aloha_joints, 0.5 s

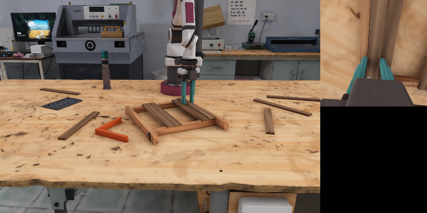R joints -8 28 131 -6 24 -24, 291 39 44, -1 0 -100, 43 -90 -1, 26. Camera 1349 -32 384, -94 -4 -33, -4 100 -1
[-0.133, 0.497, 2.290, -0.097, 0.416, -0.422, 0.33]

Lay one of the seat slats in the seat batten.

[-0.141, 0.495, 2.296, -0.114, 0.407, -0.394, 0.51]
